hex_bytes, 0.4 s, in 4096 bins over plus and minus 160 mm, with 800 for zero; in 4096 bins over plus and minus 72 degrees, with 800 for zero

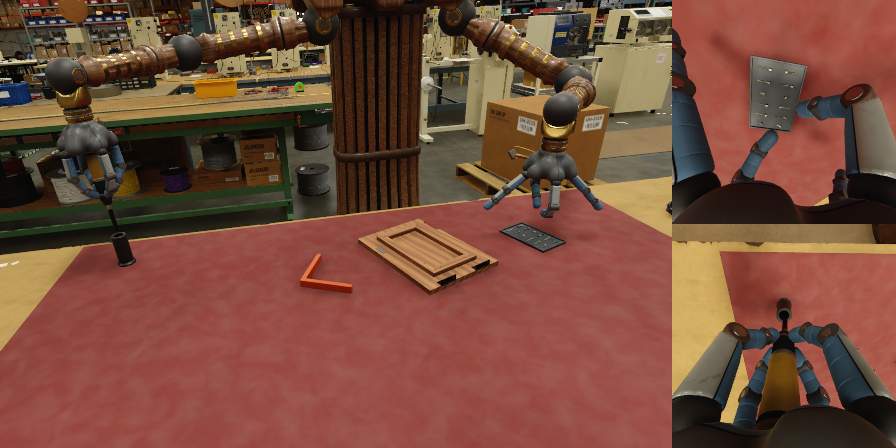R -630 366 1003, 0 100 0, 82 0 -58, 25, tips 0 -23 179, 23 0 178, 0 22 178, -22 0 179. L 550 512 1047, 0 100 1, 12 -1 99, 42, tips 0 36 167, 146 0 158, 0 -26 163, -146 0 157. Base. Camera 589, -2 44 90, 100 5 0

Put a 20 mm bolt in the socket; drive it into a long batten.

800800800800800800F2E80080D7F38008008008008008008008008007C87A19718057FD68CD7D8007AA7FC800800800800800800800800800800800800
